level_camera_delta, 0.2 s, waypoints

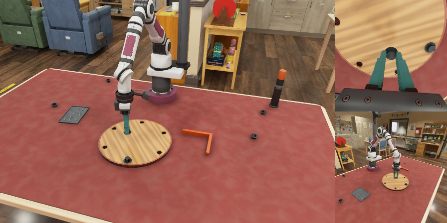R -159 649 870, -1 100 -4, 6 -4 -100, 21. Camera 724, 1 54 84, 100 -1 0

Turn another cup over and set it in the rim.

R420520470500502502494
